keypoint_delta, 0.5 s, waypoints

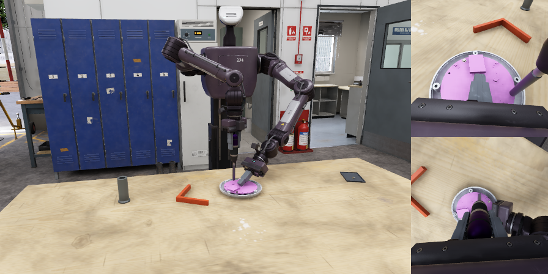R 119 332 1181, 0 100 0, 76 0 65, 34. L 143 480 1124, -67 57 -49, -59 0 81, 0. Base. Camera 1273, 0 24 97, 100 2 0

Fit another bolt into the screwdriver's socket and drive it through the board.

R500504500525500522474500477 L500504501502503501502503502 B500500500
